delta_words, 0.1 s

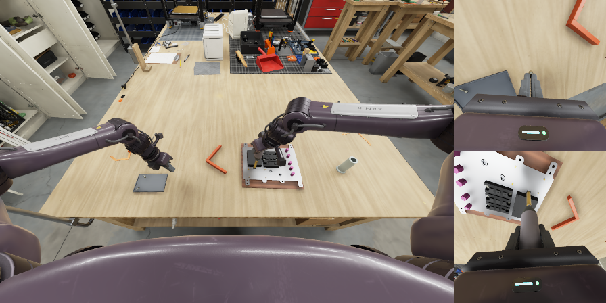R 138 539 387, -15 93 34, -92 0 -39, 36. L -264 637 342, 30 95 0, 91 -29 -29, 3. Base. Head 0 55. Camera 712, 0 82 57, 100 0 0

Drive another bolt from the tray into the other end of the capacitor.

R down 2 tipaway 0 close 36 L right 38 up 7 away 13 tipaway 7 cw 19 tipright 5 close 3 B500500500
